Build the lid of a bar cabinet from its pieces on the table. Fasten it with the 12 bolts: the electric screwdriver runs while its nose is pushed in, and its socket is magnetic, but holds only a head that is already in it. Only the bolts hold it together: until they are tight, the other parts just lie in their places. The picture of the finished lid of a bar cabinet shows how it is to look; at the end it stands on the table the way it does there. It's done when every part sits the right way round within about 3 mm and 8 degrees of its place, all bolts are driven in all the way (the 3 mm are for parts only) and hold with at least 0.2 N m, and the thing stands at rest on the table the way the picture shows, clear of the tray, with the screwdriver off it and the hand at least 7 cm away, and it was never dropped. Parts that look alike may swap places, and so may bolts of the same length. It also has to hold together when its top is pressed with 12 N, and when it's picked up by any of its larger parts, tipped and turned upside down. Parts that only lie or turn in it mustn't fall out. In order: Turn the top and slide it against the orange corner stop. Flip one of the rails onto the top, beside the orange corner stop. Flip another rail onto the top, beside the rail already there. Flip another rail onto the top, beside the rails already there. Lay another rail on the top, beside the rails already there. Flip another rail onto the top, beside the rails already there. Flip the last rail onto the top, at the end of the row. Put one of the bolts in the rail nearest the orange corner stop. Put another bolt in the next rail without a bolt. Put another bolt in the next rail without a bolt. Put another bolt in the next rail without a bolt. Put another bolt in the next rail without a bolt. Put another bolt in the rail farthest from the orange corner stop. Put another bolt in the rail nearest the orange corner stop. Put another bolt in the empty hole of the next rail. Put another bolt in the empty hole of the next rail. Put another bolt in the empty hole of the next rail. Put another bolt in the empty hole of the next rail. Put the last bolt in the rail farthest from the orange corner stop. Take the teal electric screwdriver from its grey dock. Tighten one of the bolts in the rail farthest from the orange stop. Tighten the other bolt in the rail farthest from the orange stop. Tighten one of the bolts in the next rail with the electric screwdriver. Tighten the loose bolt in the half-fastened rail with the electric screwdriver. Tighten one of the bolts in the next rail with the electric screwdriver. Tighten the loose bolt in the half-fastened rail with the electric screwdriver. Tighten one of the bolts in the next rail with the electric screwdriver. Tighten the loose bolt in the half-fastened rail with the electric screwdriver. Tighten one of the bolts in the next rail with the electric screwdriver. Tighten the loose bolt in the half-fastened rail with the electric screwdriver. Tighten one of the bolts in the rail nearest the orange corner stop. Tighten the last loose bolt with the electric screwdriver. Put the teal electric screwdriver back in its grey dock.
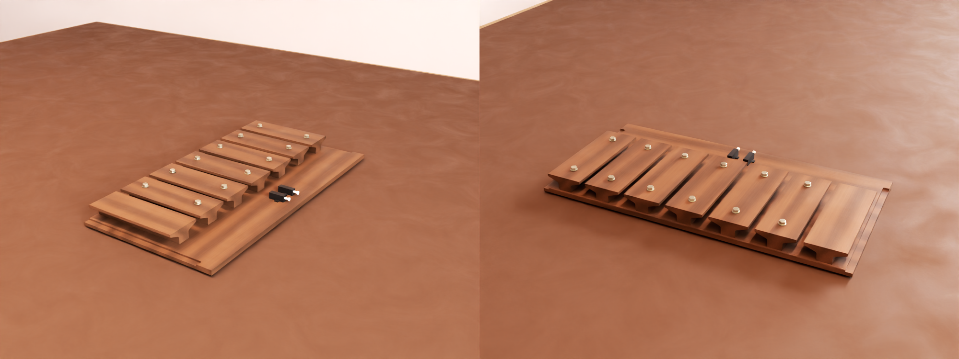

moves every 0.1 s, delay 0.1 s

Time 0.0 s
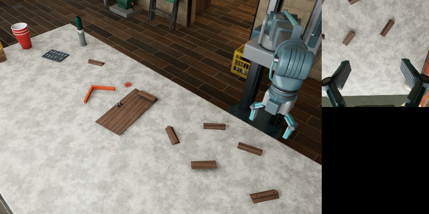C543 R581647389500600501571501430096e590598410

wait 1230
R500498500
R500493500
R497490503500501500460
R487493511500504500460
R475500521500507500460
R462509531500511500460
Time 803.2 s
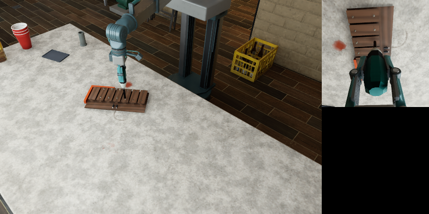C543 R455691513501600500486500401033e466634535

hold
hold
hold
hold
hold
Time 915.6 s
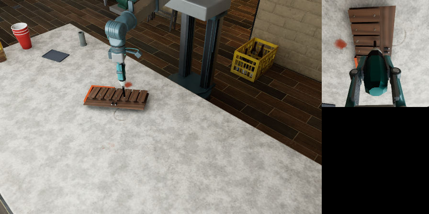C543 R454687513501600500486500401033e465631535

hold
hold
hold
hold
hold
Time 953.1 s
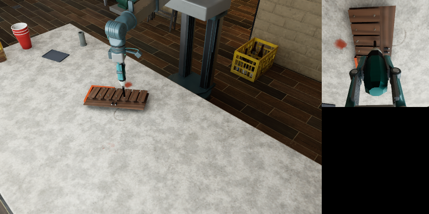C543 R454687513501600500486500401033e465631535

hold
hold
hold
hold
hold
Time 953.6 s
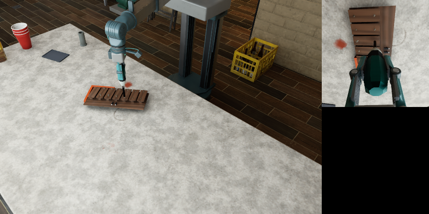C543 R454687513501600500486500401033e465631535

hold
hold
hold
hold
hold
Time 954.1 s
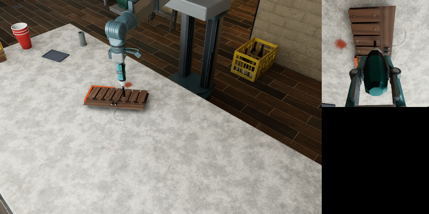C543 R454687513501600500486500401033e465631535

hold
hold
hold
hold
hold
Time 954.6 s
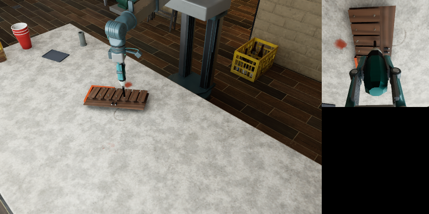C543 R454687513501600500486500401033e465631535

hold
hold
hold
hold
hold
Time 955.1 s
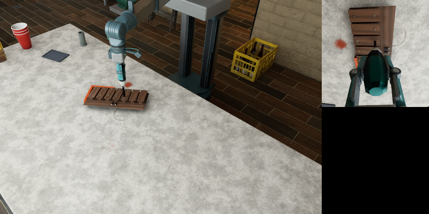C543 R454687513501600500486500401033e465631535

hold
hold
hold
hold
hold
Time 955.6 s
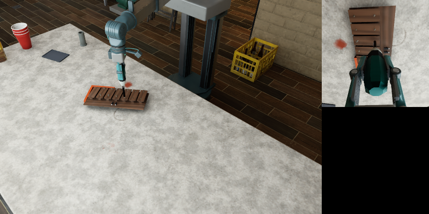C543 R454687513501600500486500401033e465631535

hold
hold
hold
hold
hold
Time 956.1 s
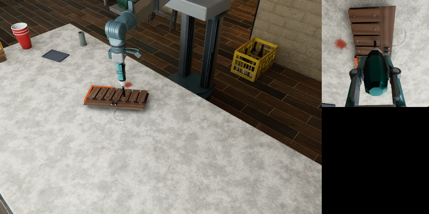C543 R454687513501600500486500401033e465631535

hold
hold
hold
hold
hold
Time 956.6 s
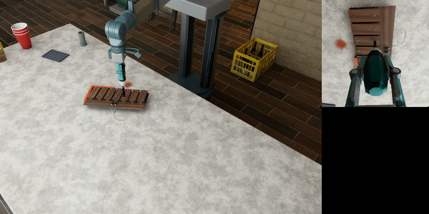C543 R454687513501600500486500401033e465631535

hold
hold
hold
hold
hold
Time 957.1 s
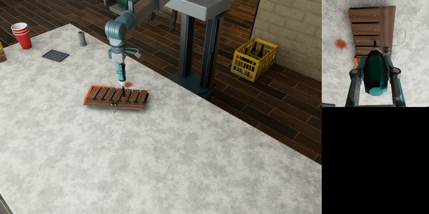C543 R454687513501600500486500401033e465631535

hold
hold
hold
hold
hold
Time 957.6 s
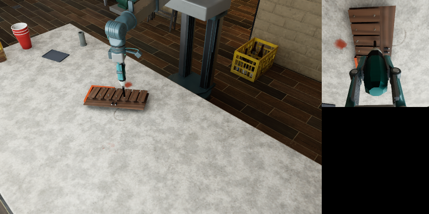C543 R454687513501600500486500401033e465631535

hold
hold
hold
hold
hold
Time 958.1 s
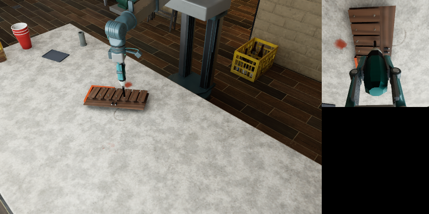C543 R454687513501600500486500401033e465631535

hold
hold
hold
hold
hold
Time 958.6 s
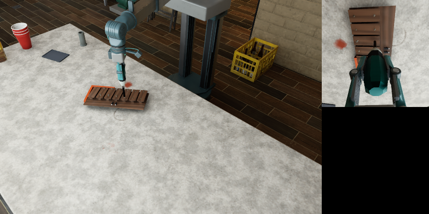C543 R454687513501600500486500401033e465631535

hold
hold
hold
hold
hold
